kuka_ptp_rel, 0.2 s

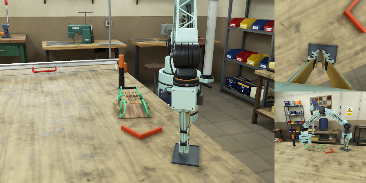R joints -42 54 71 3 55 98, 738 651 45, -4 2 -100, -85 -53 2, 11. Torso joints 9. Base. Camera 1497 1235 547, -64 -71 -30, -75 66 1

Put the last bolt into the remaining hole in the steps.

PTP_REL {A1 -0.04, A2 0.23, A3 -0.31, A4 0.00, A5 0.10, A6 0.04}
